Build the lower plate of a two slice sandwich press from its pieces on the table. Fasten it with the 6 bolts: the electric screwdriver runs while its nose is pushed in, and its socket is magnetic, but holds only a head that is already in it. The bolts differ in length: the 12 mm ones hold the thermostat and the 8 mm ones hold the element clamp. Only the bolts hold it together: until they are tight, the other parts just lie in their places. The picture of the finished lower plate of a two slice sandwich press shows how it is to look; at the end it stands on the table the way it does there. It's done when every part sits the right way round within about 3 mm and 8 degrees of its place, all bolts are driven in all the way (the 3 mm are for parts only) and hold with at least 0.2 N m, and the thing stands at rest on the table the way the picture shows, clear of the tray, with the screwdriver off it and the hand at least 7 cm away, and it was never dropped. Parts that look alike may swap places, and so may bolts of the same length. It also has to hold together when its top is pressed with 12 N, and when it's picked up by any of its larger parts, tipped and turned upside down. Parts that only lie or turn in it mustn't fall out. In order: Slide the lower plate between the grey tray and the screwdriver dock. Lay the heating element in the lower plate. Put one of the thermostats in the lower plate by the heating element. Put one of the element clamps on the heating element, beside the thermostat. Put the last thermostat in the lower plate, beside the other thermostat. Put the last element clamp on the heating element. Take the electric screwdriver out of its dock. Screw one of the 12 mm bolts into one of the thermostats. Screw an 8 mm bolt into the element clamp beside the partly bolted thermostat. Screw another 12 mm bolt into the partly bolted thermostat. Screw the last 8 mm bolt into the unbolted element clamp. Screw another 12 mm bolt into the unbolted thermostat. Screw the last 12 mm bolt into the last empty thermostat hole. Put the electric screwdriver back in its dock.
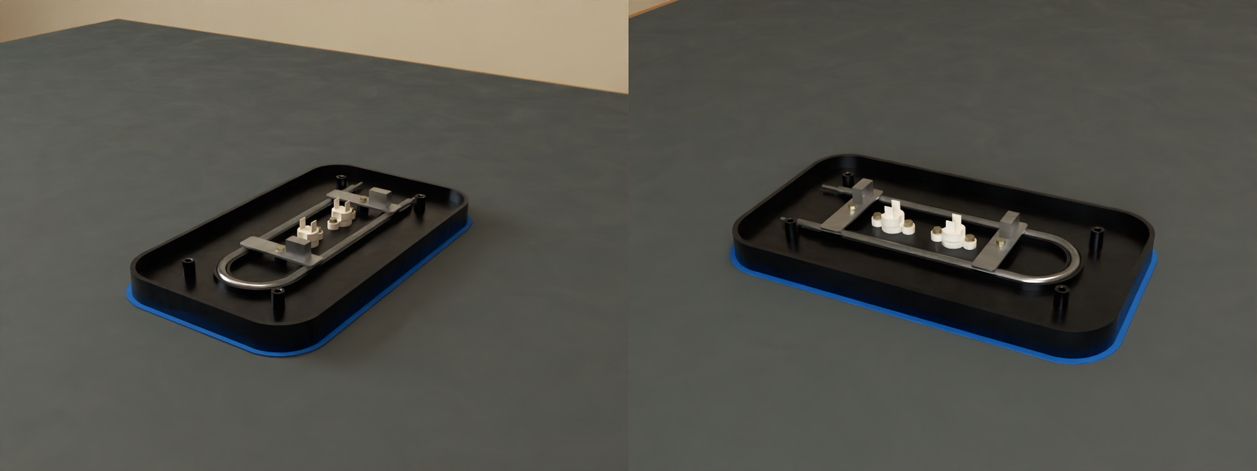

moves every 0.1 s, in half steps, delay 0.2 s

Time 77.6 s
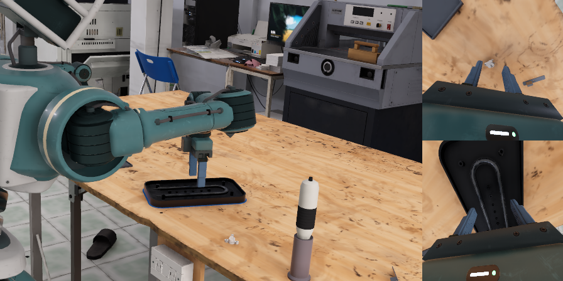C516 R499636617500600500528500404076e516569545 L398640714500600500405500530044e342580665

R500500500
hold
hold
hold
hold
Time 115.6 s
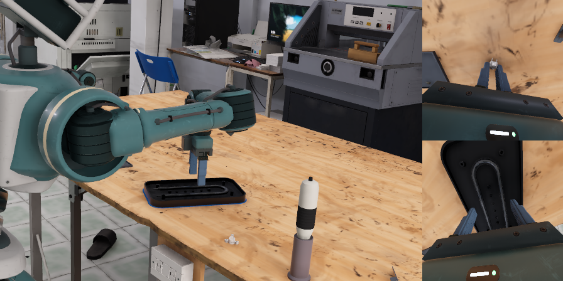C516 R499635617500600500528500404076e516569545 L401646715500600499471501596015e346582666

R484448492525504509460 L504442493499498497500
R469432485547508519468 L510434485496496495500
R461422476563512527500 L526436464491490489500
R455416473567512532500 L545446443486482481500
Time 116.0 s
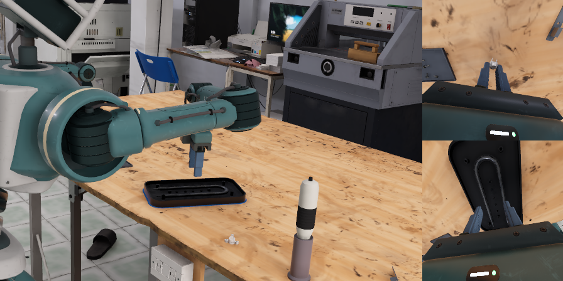C516 R497628616496599513526513404043e518567540 L402638714501600499470501596015e345580666

R455412473569512534500 L557456425480476475500
R458408472568512535500e508528364 L562460417477474473500
R458406470568510538500 L564464413475472472500
R459404468568508538500 L564466413475472472500
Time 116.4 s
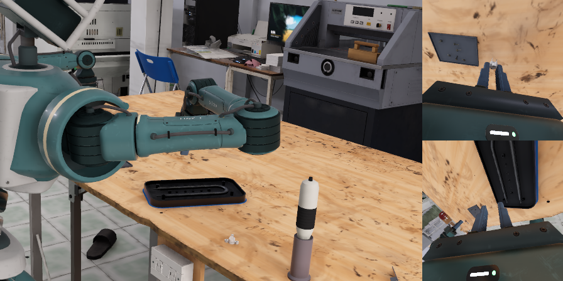C516 R488610610479578558509561421024e526569512 L411627702516598489459516590015e342578665

R459408471565506536500 L565464416475474472500
R463416476562506534500 L564462418473474472500e484492492
R465436491549504528500 L564460418470476473500
R469462511531500518500 L563458412469476475500
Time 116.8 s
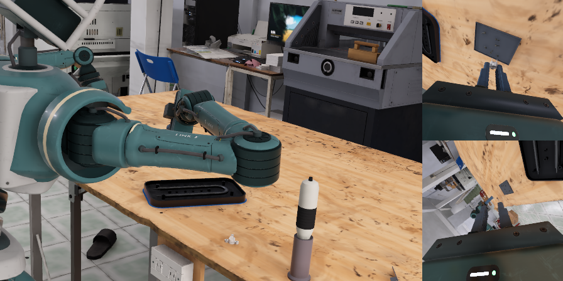C516 R480590604469536588486590458024e524577487 L425619684538590479448540576015e338578663

R479484525515500510500 L561460411468478476500
R490496527507500504500 L561460411468478476500
R494502520 L560458413466480475500
R497502515 L559458414465480477500
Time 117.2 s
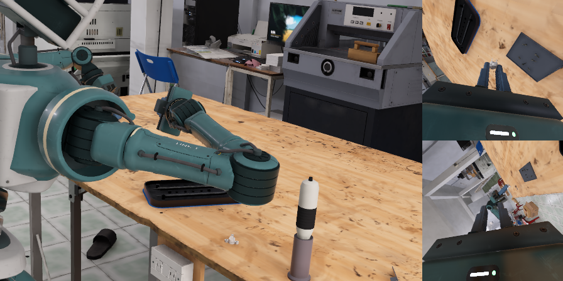C516 R474583606467514593475594477024e523585486 L438611666557576468446563555015e335577661

R497502508 L560458417465482477500
L561458415464484479500
L559458414462486477500
L559458414461486479500e527502513
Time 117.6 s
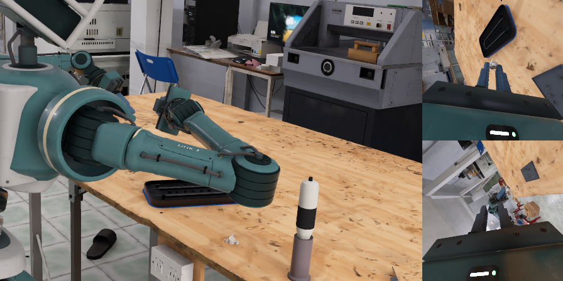C516 R474584608466513593474594477024e524587490 L450602648573557461452582530015e336578662

L561458415461488479500
L560458420461490479500
R502502501 L553464430464490481500
L543470442471492486500e547494516
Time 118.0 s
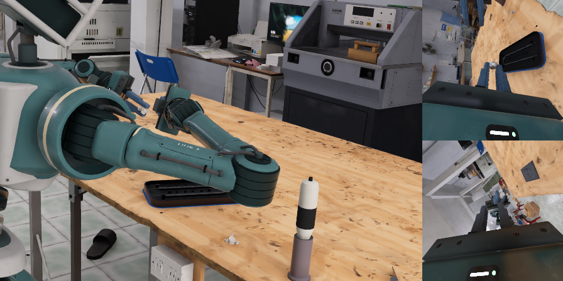C516 R474584608466513593474594477024e523587490 L463593630583534456463593501015e342579664

L531478456481494490500
L521486471488496492500
L512490482492498494500
L506492487493500496500
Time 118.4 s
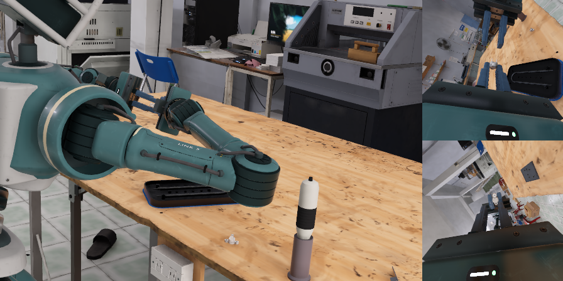C516 R474584608466513593474594477024e523587490 L471587619588517456472594482015e351578668

L503496492
L502500497
hold
hold
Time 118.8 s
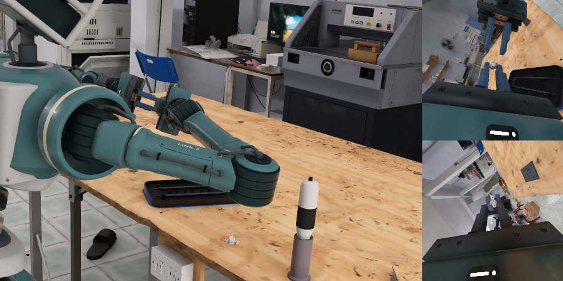C516 R474584608466513593474594477024e523587490 L473586616588513455475594478015e354577669

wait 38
R500500500500500500490
R498500503
R496502507
R493504510
R495504511503502499500
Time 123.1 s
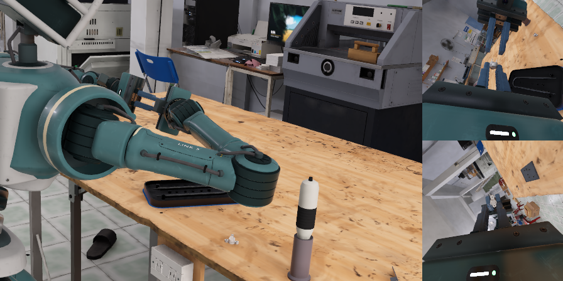C516 R474584609466513593474594477015e523587490 L473586616588513455475594478015e354577669

R496502509
R498502506
R498500506
R498502506
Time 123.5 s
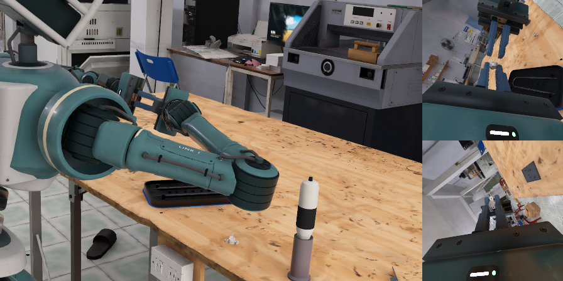C516 R472585611467512594475594479014e523591493 L473586616588513455475594478015e354577669

R498502506
R498502506
R498500506
R498500506
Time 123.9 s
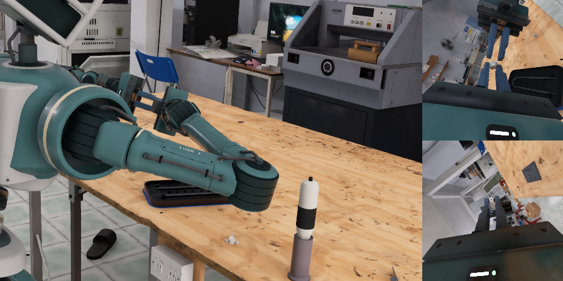C516 R472585612467512594474594479014e524591495 L473586616588513455475594478015e354577669

R498500506
R497502508
R498500506
R498500506
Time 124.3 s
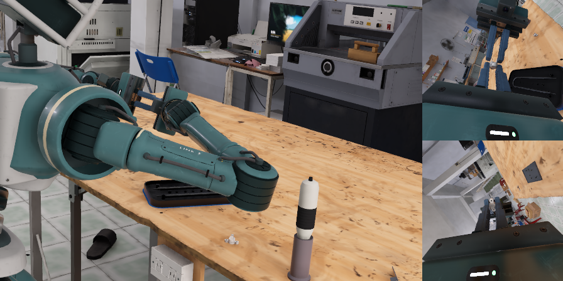C516 R472585613467512594475594479014e524592497 L473586616588513455475594478015e354577669

R497500505
R500500500
hold
hold
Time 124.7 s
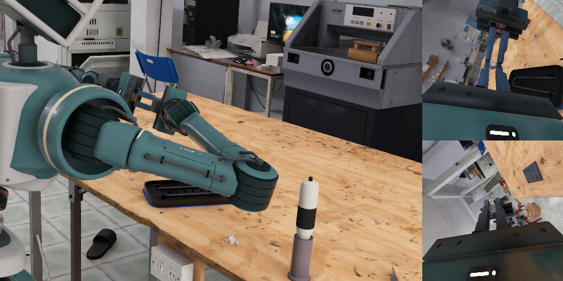C516 R472585614467512594474594479014e524593498 L473586617588513455475594479015e354577669

hold
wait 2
R498500499500500500486
hold
hold
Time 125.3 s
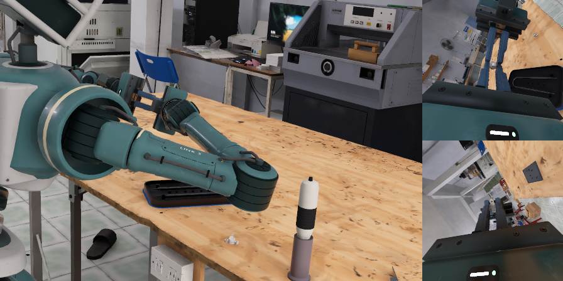C516 R472585614467512594474594479014e524592498 L473586616588513455475594479015e354577669

hold
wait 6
L500500500500500500514
L500500500500500500512
hold
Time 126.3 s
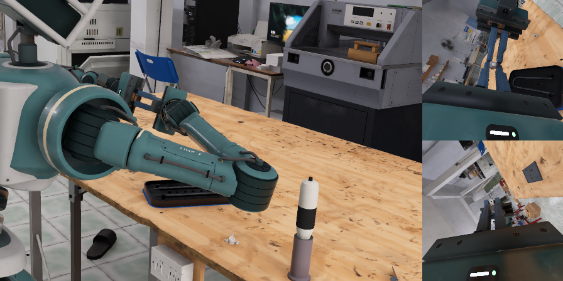C516 R472585614467512594474594479010e524593498 L473586616588513455475594478015e354577669

hold
L495500504
L481498511
L467494517
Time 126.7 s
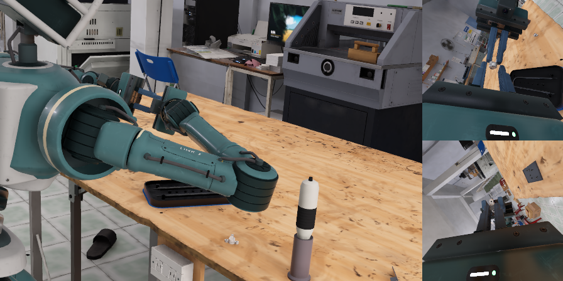C516 R471585614467512594475594479010e524593498 L473586616588513455475594478027e354577669

L465494517
L471496515
L481498511
L486496507
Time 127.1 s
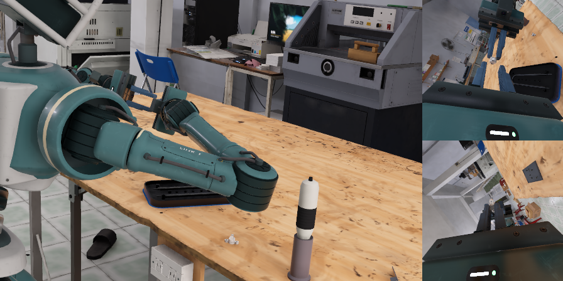C516 R471585614467512594474594479010e524593498 L466585620588513455475594478027e347581666

L493498503
hold
hold
L500500500
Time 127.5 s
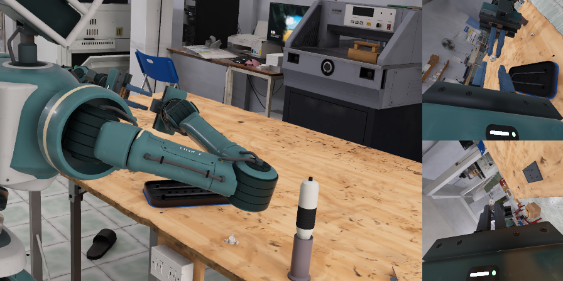C516 R471585614467512594474594479010e524593498 L464585621588513455475594478027e342582665

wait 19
R503510502493500496500 L494504508503500502513
R509530504478500486500 L482512524510502507500
R516552505463502473500 L466522545518504509500
R523572505446502462500 L451530563524506514500
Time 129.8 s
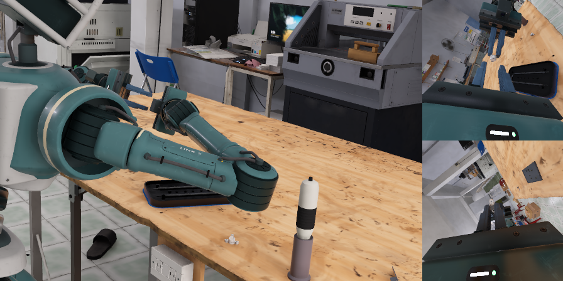C516 R472586614467514593475594477010e524592498 L464585621588514455474594479031e342582664

R528588504435502457500 L439534575528508516500
R531596501430500456500 L434538579529508517500
R530596498429498455500 L431538579531508518500
R531590497428496457500 L431536579533508519500
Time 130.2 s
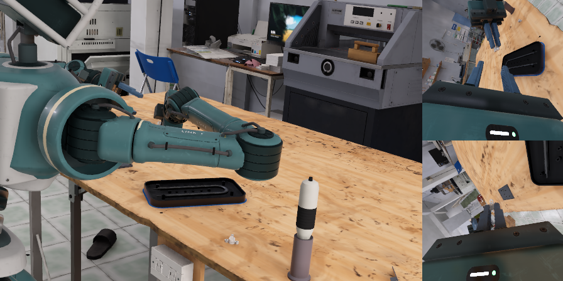C516 R476599616477552582497584446010e526578506 L454590633585529455465594496040e332579660

R532586495427494459500 L432536582531510518500
R534582492426492463500 L431538584530510520500
R532576492433494468500e458478607 L431538584530512520500
R524568492450496474500 L429538582530512520500
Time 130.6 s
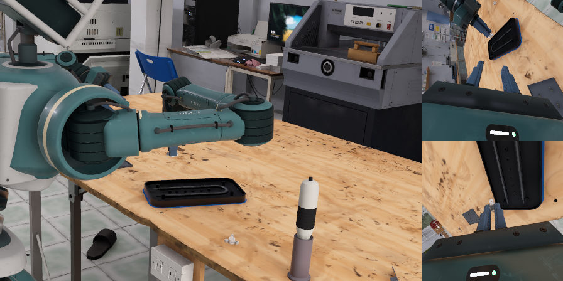C516 R482619615497590543519543412010e523568527 L439598650577549459454587519040e325575654

R516556494468496484500 L429538582527514520500
R508542496484498492500 L429538578527514520500
R501526498 L432536577527516520500
R497518501500500500500 L433536580526516522500
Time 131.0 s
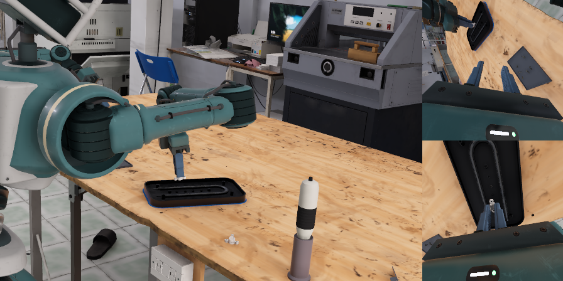C516 R487633614514599507527503404010e516567545 L424606668565567465446574540040e322573652

R497512501 L435534584526516522500
R500506500 L433536583525516521500
L430536581523518523500
L429534582523518523500
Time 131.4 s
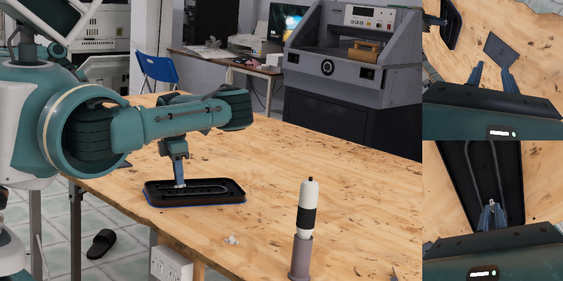C516 R487638614515599504528500404010e515569547 L410614684550582472442556559040e324573653

L428534584522520524500
L429534582522520524500
L430536584520520525500
L429534585520520525500
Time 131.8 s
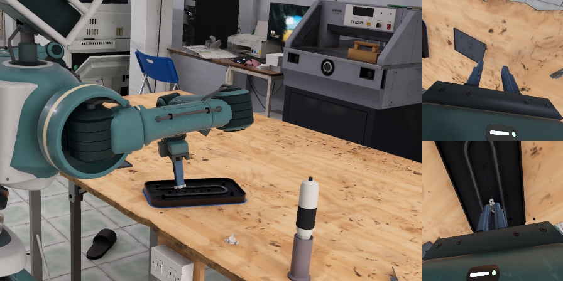C516 R487638614515599504528500404010e515569547 L394621702533592480444536574040e327576656

L433534587520520525500
L433532587521520526500e536510521
L441534578519520522500
L455536561515516517500
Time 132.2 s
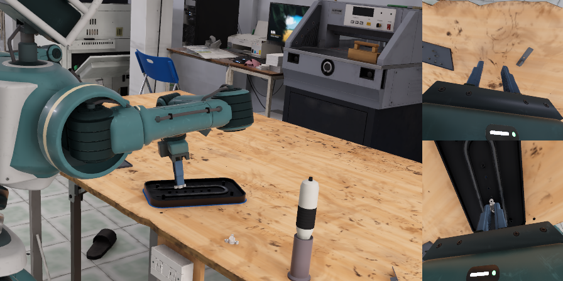C516 R487638614515599504528500404010e515569547 L379628719514598489451517586040e334579660

L472540539511510512500
L488536518
L498526506
L501518503502500501500
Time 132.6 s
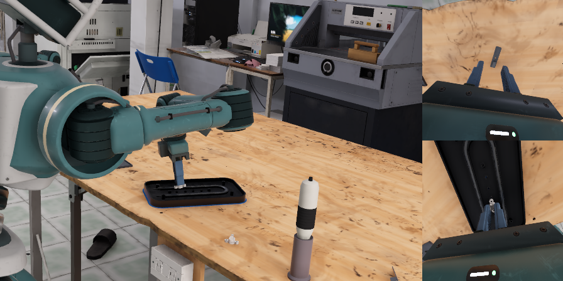C516 R487638614515599504528500404010e515569547 L369635732501600498460502592040e340581663

L502512501
hold
hold
hold
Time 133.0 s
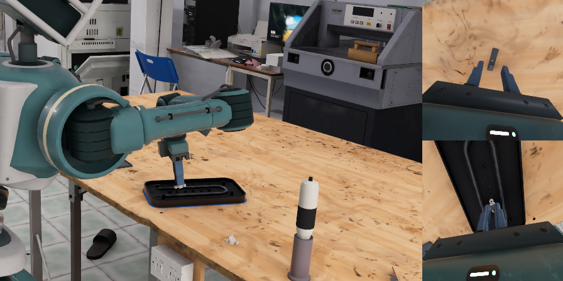C516 R487638614515599504528500404010e515569547 L368640732500600499460501592040e340582663

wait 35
R500502500
R499504502
R501508503
R502510501
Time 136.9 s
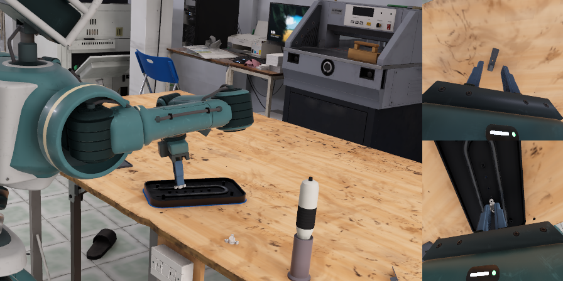C516 R487638614515599504528500404010e515569547 L368640732500600500460500592040e340582663

R502510501497500501500
R502506501
R500504500
R500504500
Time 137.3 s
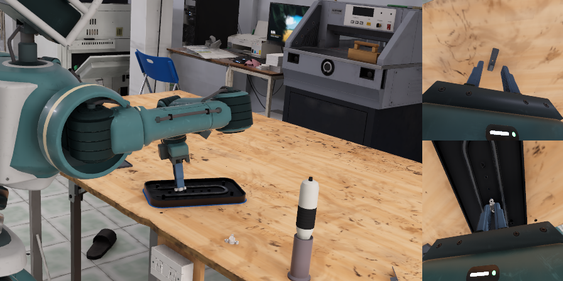C516 R488640614514599503528499404010e515570547 L368640732500600500460500592040e340582663

R500504500
R500504500
R500500500
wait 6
R504502498
R504504498
R503504499
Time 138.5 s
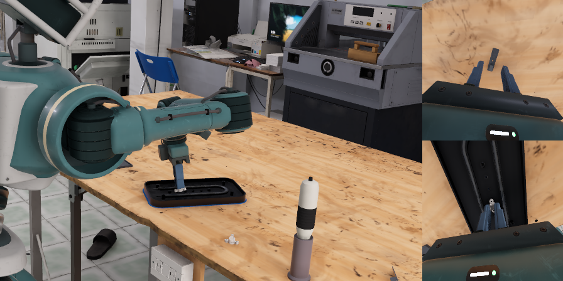C516 R488640614514599503528499404010e515570548 L368640732500600500460500592040e340582663

R502506501
R502504504
hold
hold
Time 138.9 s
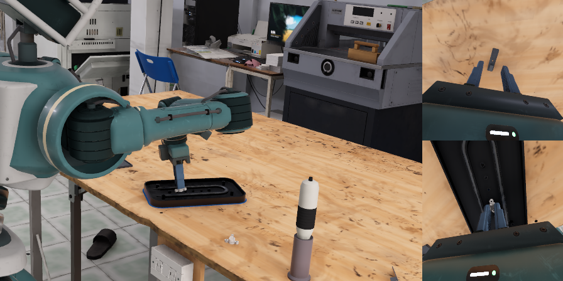C516 R488640614514599503528499404010e515571547 L368640732500600500460500592040e340582663

R503504499
R504504498
hold
hold
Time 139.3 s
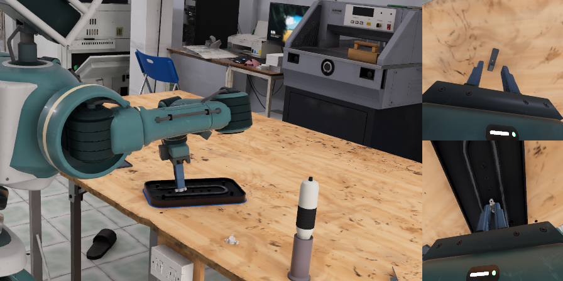C516 R488640614514599503528499404010e515571548 L368640732500600500460500592040e340582663

R502502501
R502502504
hold
R502502501
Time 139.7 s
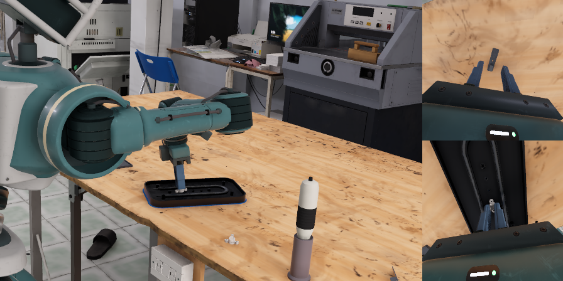C516 R488641615514599503528499404010e515571547 L368640732500600500460500592040e340582663

R503504499503500499500
R504504498
R504502498
R504502501
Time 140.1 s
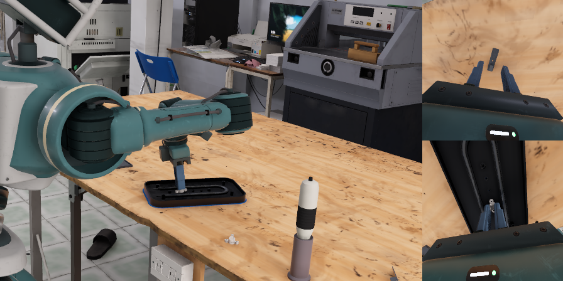C516 R488641614514599504528500404010e515571547 L368640732500600500460500592040e340582663

R503502502
R504504505
hold
R503504502499500502500
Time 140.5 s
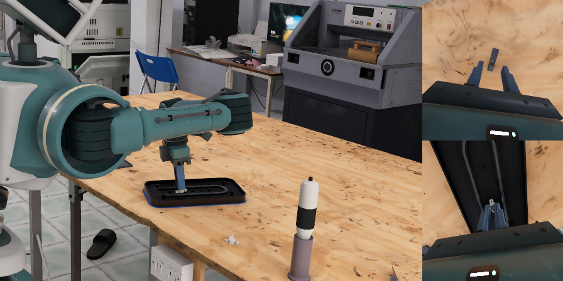C516 R488641615514599504528500404010e515571547 L368640732500600500460500592040e340582663

R504504501499500504500
R504504498498500506500
R501504498498500506500
R498504499499500504500
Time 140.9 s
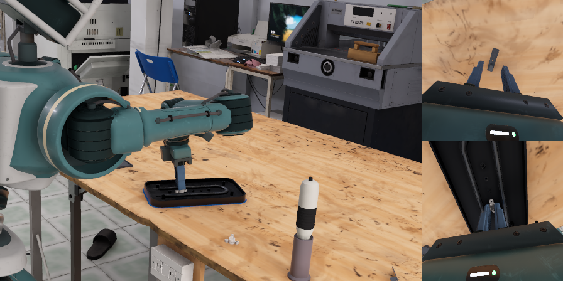C516 R488642615511599503528500404010e515572547 L368640732500600500460500592040e340582663

R498504499499500504500
R499504502497500505500
R499504502497500505500
R502502501498500506500
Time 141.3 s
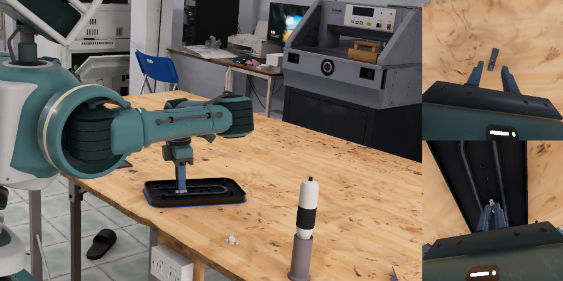C516 R489642615507600502528500404010e516572546 L368640732500600500460500592040e340582663

R503504499498500506500
R501504498498500506500
R499502497499500504500
R498504499499500504500
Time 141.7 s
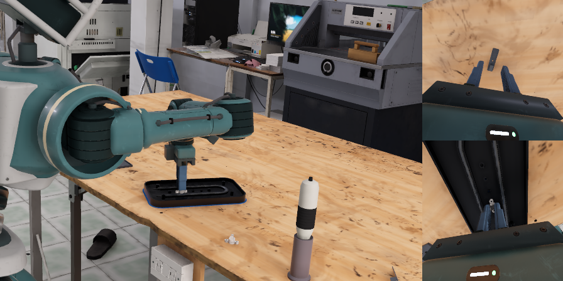C516 R489642615503600500528499404010e516573546 L368640732500600500460500592040e340582663

R498504499497500505500
R500504500
R500504500499500502500
hold
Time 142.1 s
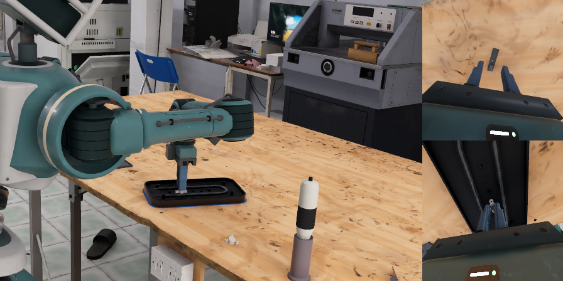C516 R489642615500600499528499404010e516574546 L368640732500600500460500592040e340582663

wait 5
R500504500500500500514e502548494
R500504500500500500506 Le500500500
R500500500500500500526e501522496
R499490497
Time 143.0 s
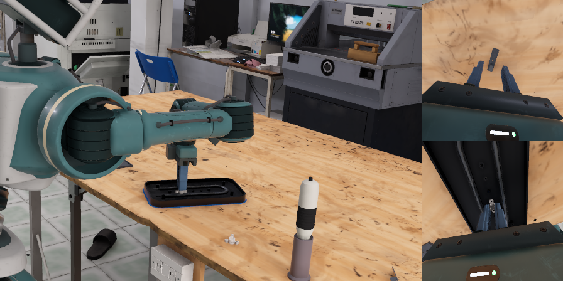C516 R489642615500600500528500404015e516577545 L368640732500600500460500592040e340583663

R497478498
R497466501
R500468500
R502476501
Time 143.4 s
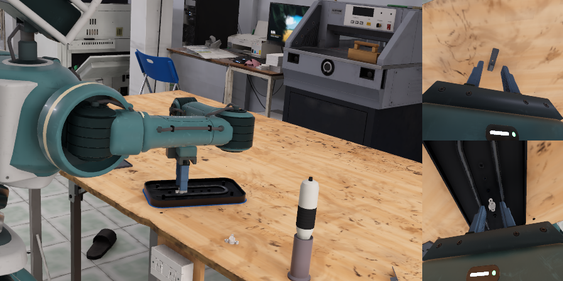C516 R489640614500600500528500404036e517579545 L368640732500600500460500592040e340582663

R501482503
hold
hold
hold
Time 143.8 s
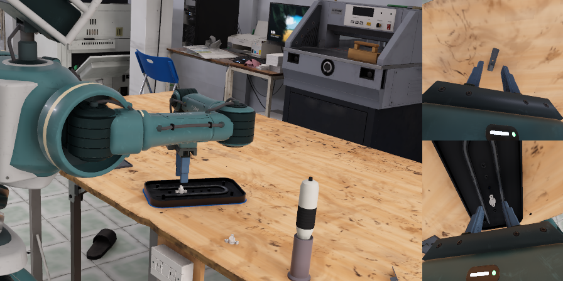C516 R489634615500600500528500404041e517576545 L368640732500600500460500592040e340582663

R500500500
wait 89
L500500500500500500473
L502504501
L504506501
L506510502500502500500
